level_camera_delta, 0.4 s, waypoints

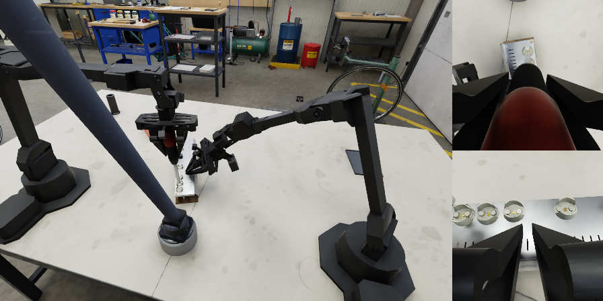R -119 519 567, -70 71 -9, -13 0 99, 8. L -144 384 500, 2 100 -2, -100 2 8, 35. Camera 571, 0 60 80, 100 -1 0

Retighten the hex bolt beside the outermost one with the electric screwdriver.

R500500500500500500499 L500499502499477501489
